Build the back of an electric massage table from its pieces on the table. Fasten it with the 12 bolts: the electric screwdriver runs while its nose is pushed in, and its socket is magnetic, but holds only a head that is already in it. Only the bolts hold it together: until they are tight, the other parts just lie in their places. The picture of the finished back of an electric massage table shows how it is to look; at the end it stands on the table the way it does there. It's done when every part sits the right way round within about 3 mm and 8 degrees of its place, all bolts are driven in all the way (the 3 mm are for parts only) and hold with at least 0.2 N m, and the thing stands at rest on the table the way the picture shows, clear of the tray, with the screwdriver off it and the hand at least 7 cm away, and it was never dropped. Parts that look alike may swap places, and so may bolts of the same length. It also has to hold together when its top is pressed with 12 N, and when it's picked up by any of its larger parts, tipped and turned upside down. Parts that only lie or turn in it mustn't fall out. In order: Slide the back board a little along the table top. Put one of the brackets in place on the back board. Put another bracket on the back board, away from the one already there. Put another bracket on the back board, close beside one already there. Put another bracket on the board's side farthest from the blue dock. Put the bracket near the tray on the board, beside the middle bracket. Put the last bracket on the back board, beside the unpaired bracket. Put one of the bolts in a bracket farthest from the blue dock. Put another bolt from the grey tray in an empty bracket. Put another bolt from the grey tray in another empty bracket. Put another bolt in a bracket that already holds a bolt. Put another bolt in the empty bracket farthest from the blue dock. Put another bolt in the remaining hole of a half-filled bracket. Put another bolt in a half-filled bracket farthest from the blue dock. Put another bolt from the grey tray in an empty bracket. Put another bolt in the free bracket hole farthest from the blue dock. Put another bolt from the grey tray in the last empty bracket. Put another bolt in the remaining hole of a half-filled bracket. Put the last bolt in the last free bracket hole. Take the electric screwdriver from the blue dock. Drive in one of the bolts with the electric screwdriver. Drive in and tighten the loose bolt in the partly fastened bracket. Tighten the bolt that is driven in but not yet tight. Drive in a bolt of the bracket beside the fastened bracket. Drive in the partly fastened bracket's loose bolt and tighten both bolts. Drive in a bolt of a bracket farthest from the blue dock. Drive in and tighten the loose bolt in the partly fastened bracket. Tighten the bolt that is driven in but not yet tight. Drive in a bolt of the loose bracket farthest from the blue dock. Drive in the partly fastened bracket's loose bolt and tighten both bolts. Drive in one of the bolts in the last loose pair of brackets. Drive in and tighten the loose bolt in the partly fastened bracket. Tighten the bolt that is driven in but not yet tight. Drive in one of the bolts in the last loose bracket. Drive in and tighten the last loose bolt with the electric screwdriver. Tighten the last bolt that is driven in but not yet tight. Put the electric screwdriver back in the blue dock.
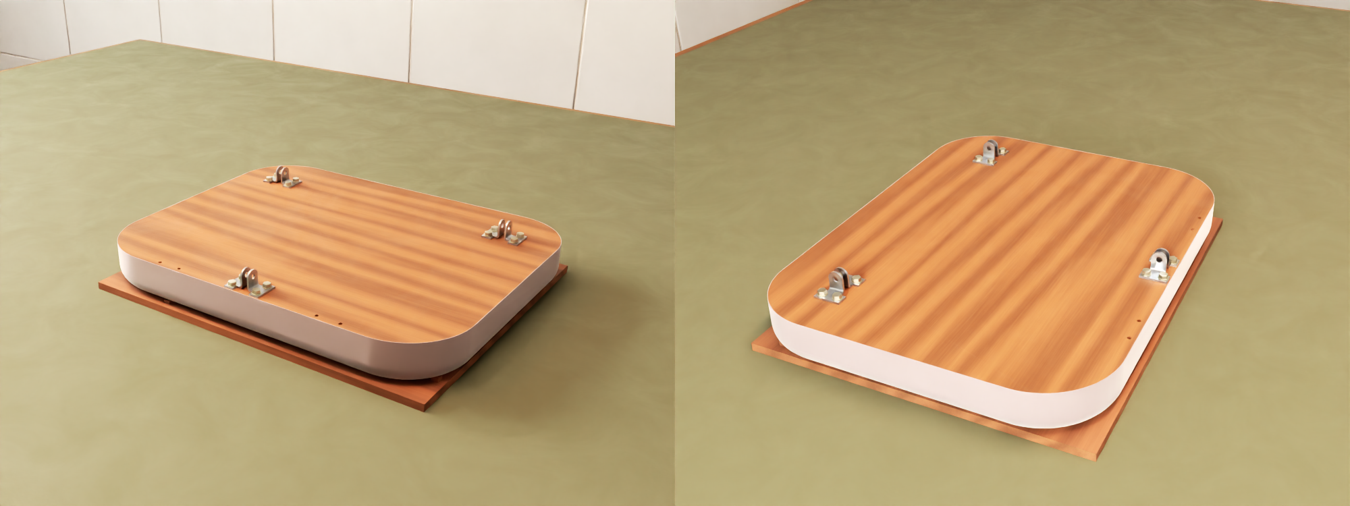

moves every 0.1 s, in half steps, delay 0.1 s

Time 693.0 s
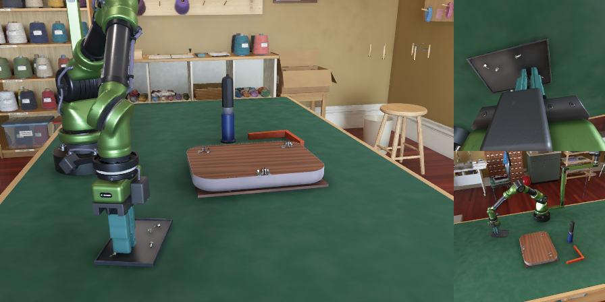C518 R456591402500600500487500401010e448488465

hold
hold
R500502500500500500497
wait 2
R499502501500500500497
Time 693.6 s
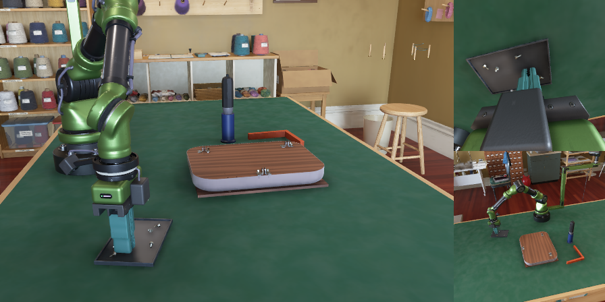C518 R456591402500600500487500401005e448488465

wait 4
R500502500500500500505
hold
hold
hold
